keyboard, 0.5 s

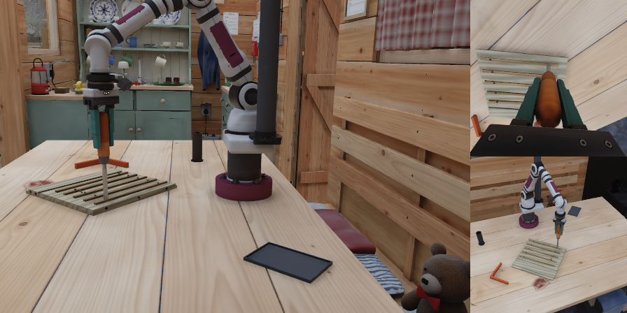R -332 215 1081, 0 100 0, -56 0 -83, 30. Camera 1149, 1 22 98, 100 -2 0

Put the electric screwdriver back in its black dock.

> r5 x30
